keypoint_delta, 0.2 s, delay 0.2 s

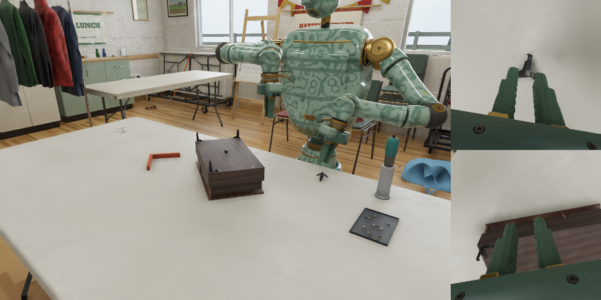R 163 293 1117, 0 100 -5, 28 -5 -96, 20. L 364 446 1033, -30 94 -13, 87 33 36, 19. Base. Camera 515, 0 36 93, 100 1 0

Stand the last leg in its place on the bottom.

R500500500 L496522502501501499501501499 B500500500
